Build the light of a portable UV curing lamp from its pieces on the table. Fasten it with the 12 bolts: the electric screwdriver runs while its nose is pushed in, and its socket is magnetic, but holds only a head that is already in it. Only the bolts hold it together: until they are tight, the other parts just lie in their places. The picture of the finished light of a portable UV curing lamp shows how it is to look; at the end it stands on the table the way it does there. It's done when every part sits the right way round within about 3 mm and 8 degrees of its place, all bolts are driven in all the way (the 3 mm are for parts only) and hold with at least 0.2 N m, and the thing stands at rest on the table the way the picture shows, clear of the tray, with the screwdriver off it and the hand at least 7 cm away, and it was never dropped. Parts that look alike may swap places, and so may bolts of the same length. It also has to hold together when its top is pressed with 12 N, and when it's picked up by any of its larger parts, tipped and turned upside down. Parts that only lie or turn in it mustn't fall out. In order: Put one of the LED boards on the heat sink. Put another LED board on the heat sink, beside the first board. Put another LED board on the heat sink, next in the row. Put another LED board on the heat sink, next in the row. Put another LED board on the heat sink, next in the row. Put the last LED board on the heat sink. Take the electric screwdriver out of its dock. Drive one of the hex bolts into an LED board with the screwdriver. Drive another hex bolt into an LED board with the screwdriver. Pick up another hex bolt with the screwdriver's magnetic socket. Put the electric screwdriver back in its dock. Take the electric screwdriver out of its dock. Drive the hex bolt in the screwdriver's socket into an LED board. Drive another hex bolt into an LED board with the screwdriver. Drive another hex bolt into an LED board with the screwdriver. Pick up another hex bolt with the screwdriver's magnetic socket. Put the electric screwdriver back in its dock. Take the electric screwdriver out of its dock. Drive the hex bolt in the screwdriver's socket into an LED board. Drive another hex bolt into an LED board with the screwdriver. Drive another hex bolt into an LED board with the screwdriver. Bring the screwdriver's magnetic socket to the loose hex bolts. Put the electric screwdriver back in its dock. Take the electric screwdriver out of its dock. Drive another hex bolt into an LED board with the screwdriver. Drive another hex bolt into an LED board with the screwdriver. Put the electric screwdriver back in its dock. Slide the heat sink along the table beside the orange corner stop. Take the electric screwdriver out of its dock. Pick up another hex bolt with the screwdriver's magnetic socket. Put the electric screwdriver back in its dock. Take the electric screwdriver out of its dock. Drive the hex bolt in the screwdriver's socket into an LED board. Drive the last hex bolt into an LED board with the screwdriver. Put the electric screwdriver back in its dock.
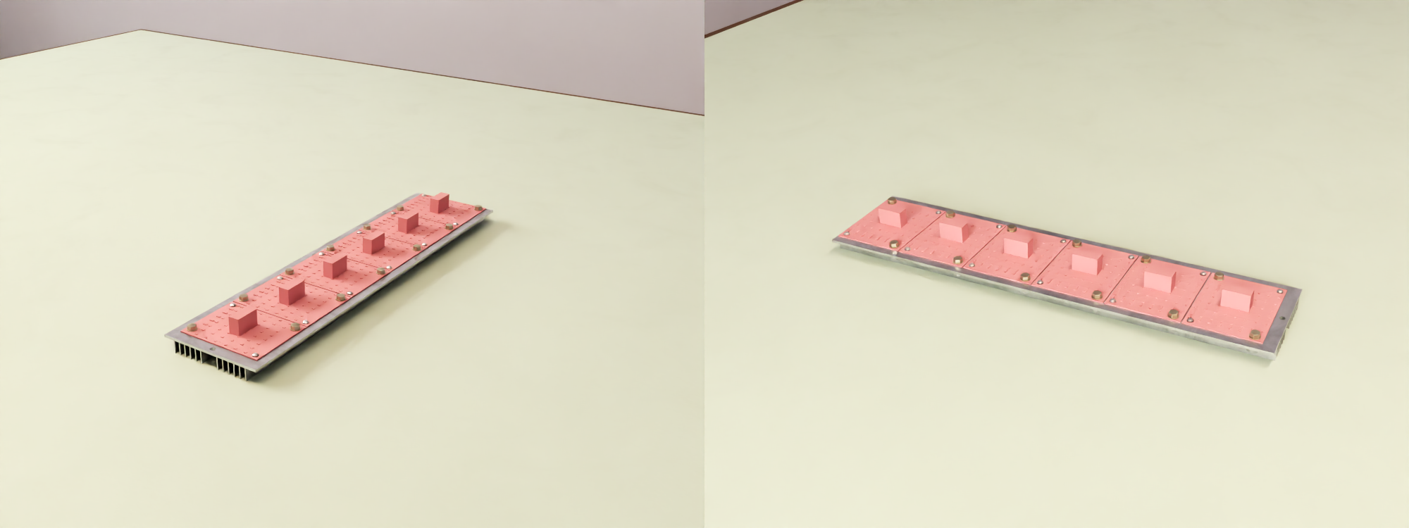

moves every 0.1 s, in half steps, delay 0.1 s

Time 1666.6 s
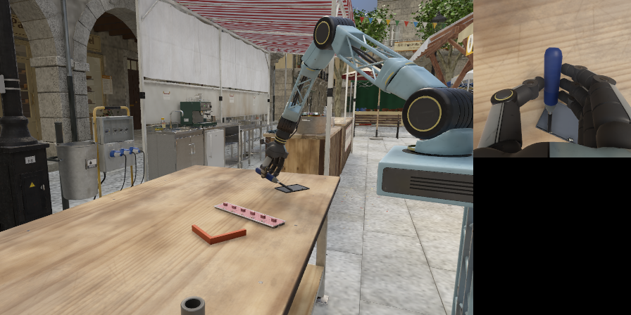C509 R540584642469592524561500579025t500474675i530523678m500523678r470523677e591434555

R503502495
R503500495
R503500495
hold
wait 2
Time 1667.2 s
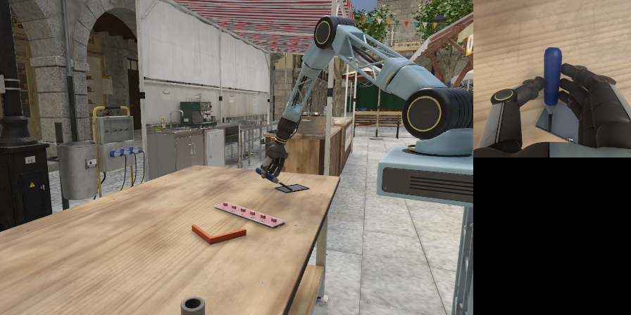C509 R540584642469592524561500580025t500474675i530523678m500523678r470523677e591434555

hold
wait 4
R502500497
R499498497
R494494501
